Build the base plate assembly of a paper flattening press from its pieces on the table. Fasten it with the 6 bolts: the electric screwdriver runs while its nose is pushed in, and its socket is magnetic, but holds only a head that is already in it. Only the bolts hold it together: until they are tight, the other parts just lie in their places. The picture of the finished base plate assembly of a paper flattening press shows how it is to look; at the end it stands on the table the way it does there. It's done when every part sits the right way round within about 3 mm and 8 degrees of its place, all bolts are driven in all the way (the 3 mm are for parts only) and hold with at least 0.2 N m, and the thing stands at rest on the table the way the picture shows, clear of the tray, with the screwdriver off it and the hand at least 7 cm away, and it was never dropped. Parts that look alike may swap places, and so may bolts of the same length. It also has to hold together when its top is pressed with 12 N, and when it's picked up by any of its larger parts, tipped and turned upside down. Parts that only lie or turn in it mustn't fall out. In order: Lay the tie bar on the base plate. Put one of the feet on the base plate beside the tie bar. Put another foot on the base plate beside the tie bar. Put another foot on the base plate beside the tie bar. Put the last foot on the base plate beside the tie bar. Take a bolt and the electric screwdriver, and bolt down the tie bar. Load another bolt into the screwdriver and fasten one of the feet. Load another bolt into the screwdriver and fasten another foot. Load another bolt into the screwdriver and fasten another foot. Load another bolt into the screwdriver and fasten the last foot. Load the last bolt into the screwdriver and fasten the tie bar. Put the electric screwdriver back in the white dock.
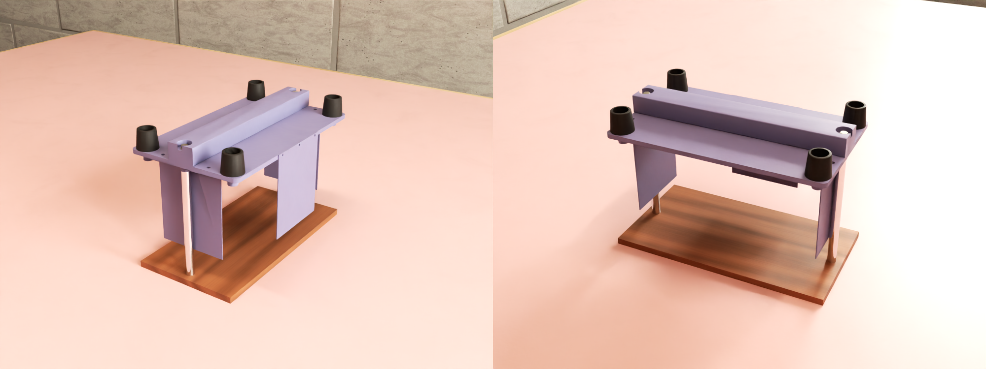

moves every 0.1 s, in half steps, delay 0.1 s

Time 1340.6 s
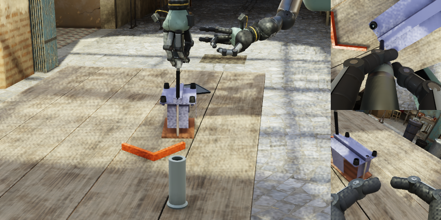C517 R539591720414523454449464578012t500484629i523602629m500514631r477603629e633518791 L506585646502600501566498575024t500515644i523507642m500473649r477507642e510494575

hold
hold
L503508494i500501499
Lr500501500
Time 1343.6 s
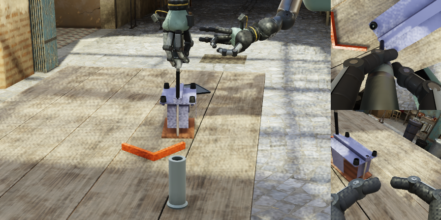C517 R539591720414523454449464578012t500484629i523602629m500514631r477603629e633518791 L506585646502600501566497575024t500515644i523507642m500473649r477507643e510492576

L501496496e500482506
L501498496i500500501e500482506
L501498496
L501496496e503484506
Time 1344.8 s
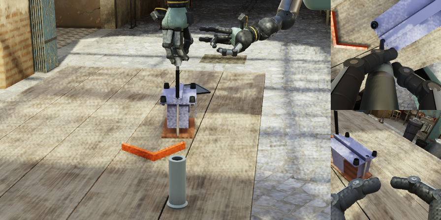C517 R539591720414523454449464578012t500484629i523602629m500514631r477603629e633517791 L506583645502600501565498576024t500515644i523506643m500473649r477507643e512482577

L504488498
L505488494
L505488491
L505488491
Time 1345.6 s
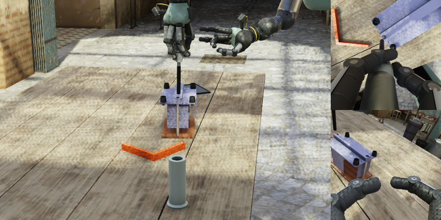C517 R539591720414523454449464578012t500484629i523602629m500514631r477603629e633517791 L507580644502600501566498576024t500515644i523506643m500473649r477506643e512481575

hold
hold
hold
hold
hold
Li500500501
Lt500481490
Li500501500
Li500501499
hold
hold
hold
Lt500481491
hold
hold
hold
hold
hold
hold
hold
hold
hold
Lm500526491
hold
hold
Lr500501499
hold
hold
hold
hold
hold
hold
hold
hold
hold
hold
hold
hold
hold
hold
hold
hold
Lr500501500
hold
hold
hold
hold
hold
hold
hold
hold
hold
hold
hold
hold
hold
hold
hold
Lt500482491
hold
hold
hold
hold
hold
hold
hold
hold
hold
hold
hold
hold
Lr500502499
hold
hold
hold
hold
hold
hold
hold
hold
hold
hold
hold
hold
hold
hold
hold
hold
hold
hold
hold
hold
Lt500482492m500527490
hold
hold
hold
hold
Lr500501499
hold
hold
hold
hold
hold
hold
hold
hold
hold
hold
hold
hold
hold
hold
hold
hold
hold
hold
hold
hold
hold
hold
hold
Lr500500501
hold
hold
Lr500501499
hold
hold
hold
hold
hold
hold
hold
hold
hold
hold
hold
hold
Li500499500
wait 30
Li500499501
hold
hold
hold
hold
hold
hold
hold
hold
Li500500499
hold
Lm500528489
Li500499501
hold
hold
hold
hold
hold
hold
hold
hold
hold
hold
hold
hold
hold
hold
hold
hold
Lt500483492
hold
hold
hold
hold
hold
hold
hold
hold
hold
hold
hold
hold
hold
hold
hold
hold
hold
hold
hold
hold
hold
hold
hold
hold
hold
hold
hold
hold
hold
R503490497 L503490497e500488503
R503476497 L501474499
R501460499 L501458499e500460503
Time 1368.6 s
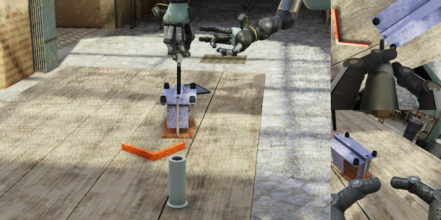C517 R539590720414523454449464578012t500484629i523602629m500514631r477603629e634515791 L507579644502600501566498576024t500515644i523506643m500473649r477506643e512478575

R501450499 L503448497e497448503
R503446497 L503444497e497444503
R503454497 L503452497e494454503
R501464499 L501464499i500501500e494466503
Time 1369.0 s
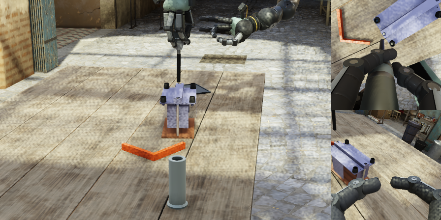C517 R539579720414523454449464578012t500484629i523602629m500514631r477603629e634505791 L507568644502600501566498576024t500515644i523506643m500473649r477506643e513467575

R500482497 L501482499
hold
R503498497
hold
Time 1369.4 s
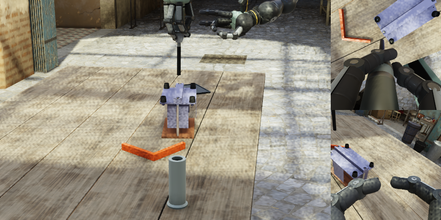C517 R539577720414523454449464578012t500484629i523602629m500514631r477603629e634503791 L507566644502600501566498576024t500515644i523506644m500473648r477506643e513466575

hold
hold
hold
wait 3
Lr500500501
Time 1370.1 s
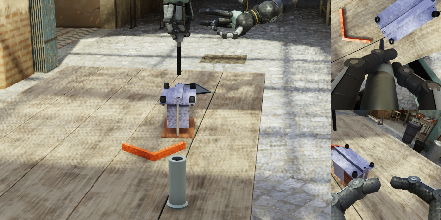C517 R539576720414523454449464578012t500484629i523602629m500514631r477603629e634503791 L507565644502600501566498576024t500515644i523506644m500473649r477506643e513465575

hold
hold
Lr500501499
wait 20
Li500501499
hold
hold
hold
hold
hold
hold
Li500499500
hold
hold
hold
hold
hold
hold
hold
hold
hold
hold
hold
hold
hold
hold
hold
Lr500501499
hold
hold
Lt500483493
hold
hold
hold
Lt500483492
hold
Li500499501
hold
hold
hold
hold
hold
Li500501500
hold
hold
hold
L501496496
L502498486500494500500r500500501
L502500474500484500500
L500506453500472500500
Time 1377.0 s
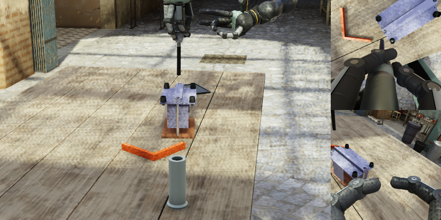C517 R539576720414523454449464578012t500484629i523602629m500514631r477603629e634503791 L507566642502600501561498579024t500515644i523506644m500473649r477506644e513466573

L499508434499460501500r500501499
L497510415499450501500
L496512404499442501500
L499512404499440501500
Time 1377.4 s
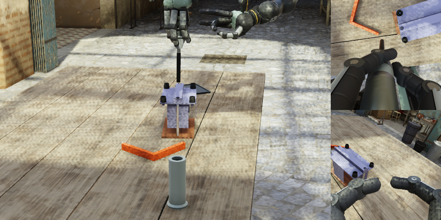C517 R539576720414523454449464578012t500484629i523602629m500514631r477603629e634503791 L506568625501600501529499596024t500515644i523506644m500473649r477506643e517470557

L499508407499442501500
L496508401499440501500e545512419
L492510394499438501500
L492514394500438500500
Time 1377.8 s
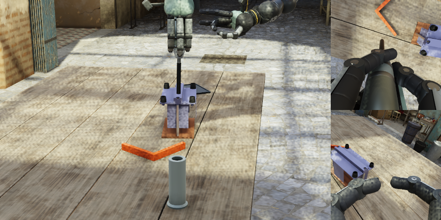C517 R539576720414523454449464578012t500484629i523602629m500514631r477603629e634502791 L504571604500600501484499599024t500515644i523506644m500473649r477506643e527473538

L493516396500438500500
L496512401499440501500
L498508408499442501500
L498508408499440501500e555514453
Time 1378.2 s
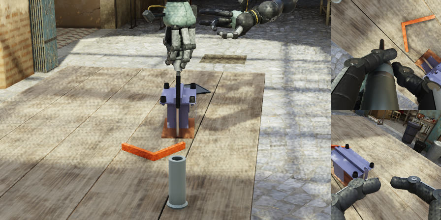C517 R539576719414523454449464578012t500484629i523602629m500514631r477603629e634503791 L503574582499600501442499581024t500515644i523506644m500473649r477506643e541479523

L498510408499438501500
L495508403499438501500
L493508398500438500500
L493504398501440501500
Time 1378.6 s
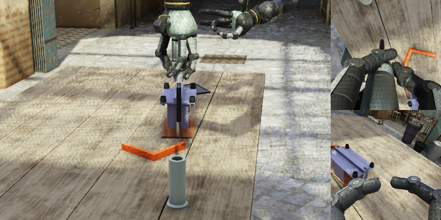C517 R539576720414523454449464578012t500484629i523602629m500514631r477603629e633502790 L501577561499600500411499546024t500515644i523506644m500473648r477506643e554482514

L501506402500442500500i500501499
L499508404499440501500
L494508407499442501500e536520485
L494510424500452503500
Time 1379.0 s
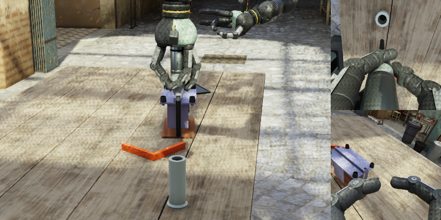C517 R539576719414523454449464578012t500484629i523602629m500514631r477603629e633503791 L500579540498600500400498503024t500515644i523506643m500473648r477506643e564486509

L497510448501466501500
L499510472500480500500
L501508490497490500500
L501502499499496501500
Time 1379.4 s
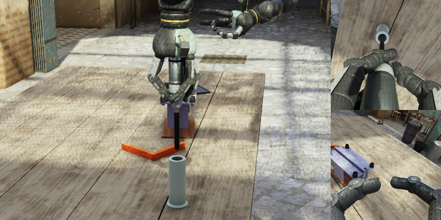C517 R539576719414523454449464578012t500484629i523602629m500514631r477603629e633503791 L499582532498600500401498485024t500515644i523506643m500473648r477506643e566488509

hold
hold
hold
hold
hold
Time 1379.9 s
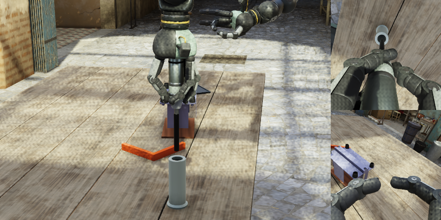C517 R539576719414523454449464578012t500484629i523602629m500514631r477603629e633503791 L499582532497600500401497485024t500515644i523506643m500473648r477506643e567488509

hold
Li500499500
hold
Li500500499
hold
Li500500501
hold
hold
Li500500499
Li500501499
hold
hold
Li500500501
hold
hold
Li500501499
hold
hold
hold
hold
hold
hold
hold
hold
hold
hold
Lr500499500
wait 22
Lr500500501
hold
hold
hold
Lr500501499
Li500499500
hold
hold
Lr500499500
hold
hold
hold
hold
hold
hold
hold
hold
hold
hold
hold
hold
hold
hold
hold
hold
hold
L504502501
L506510503
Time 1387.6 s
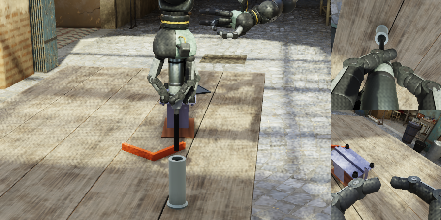C517 R539576719414523454449464578012t500484629i523602629m500514631r477603629e633503791 L499583532497600500401497485024t500515644i523506643m500473648r477506643e567488509

L507524501
L506538500
L504552501
L504558504500500500500
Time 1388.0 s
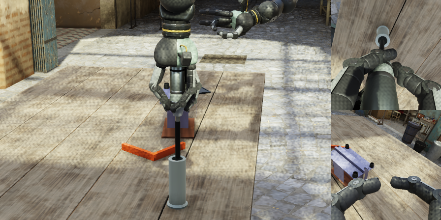C517 R539576719414523454449464578012t500484629i523602629m500514631r477603629e633503791 L500590532498600500401497485024t500515644i523506643m500473648r477506643e565489509

L503556506
L500554503500500500500
L501554501
L503548500
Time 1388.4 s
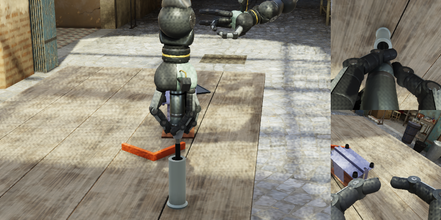C517 R539576719414523454449464578012t500484629i523602629m500514631r477603629e633503791 L500603533498600500401498485024t500515644i523506643m500473648r477506643e559491512

L503534500
L503520500
hold
hold
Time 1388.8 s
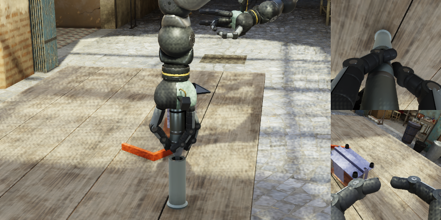C517 R539576719414523454449464578012t500484629i523602629m500514631r477603629e633503791 L500611532498600500401498485024t500515644i523506643m500473648r477506643e557492513

hold
L501496501
hold
hold
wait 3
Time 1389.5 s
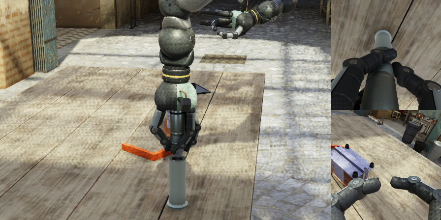C517 R539576719414523454449464578012t500484629i523602629m500514631r477603629e633503791 L500611533498600500401498485024t500515644i523506644m500473648r477505644e557492513

Li500499501
hold
hold
hold
hold
Li500501500
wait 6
Lr500500501
hold
hold
L500498500
L500498497i500500499r500500499
L500502497
L499504499
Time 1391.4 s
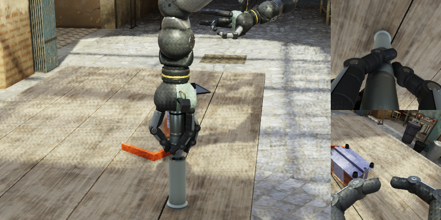C517 R539576719414523454449464578012t500484629i523602629m500514631r477603629e633503791 L500611532498600500401498485024t500515644i523506643m500473648r477506643e557492513

L500506500
L501504499r500500501
L503504500i500500501
L503504500
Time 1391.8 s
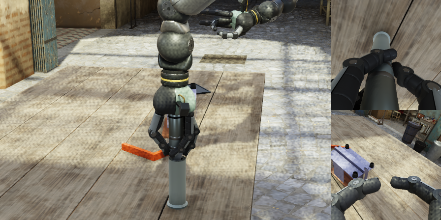C517 R539576719414523454449464578012t500484629i523602629m500514631r477603629e633503791 L499613532498600500401498485024t500515644i523506643m500473648r477505644e556493514

L503502503
L502502504i500500499r500501499
hold
L501496501
hold
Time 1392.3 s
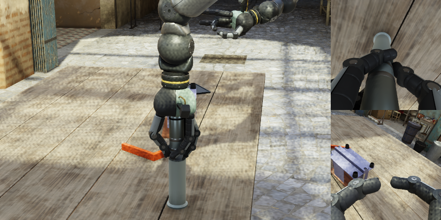C517 R539576719414523454449464578012t500484629i523602629m500514631r477603629e633503791 L500614532498600500401498485024t500515644i523506643m500473648r477506643e555493514

Li500500501
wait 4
Li500501499
hold
hold
Lm500525492
L501498501t500492497m500513497
Lt500501500m500501500
Li500499500m500499500r500499500
Lt500501500
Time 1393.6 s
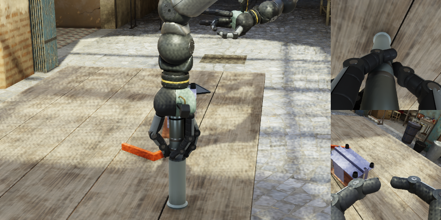C517 R539576719414523454449464578012t500484629i523602629m500514631r477603629e633503791 L500614532498600500401498485027t500516645i523505643m500471649r477506643e555493514

Li500498500m500500499r500498500
Lt500501499i500498500m500500499r500498500
Lt500506500i500492501m500497499r500492501
Lt500509500i500484501m500495498r500483501
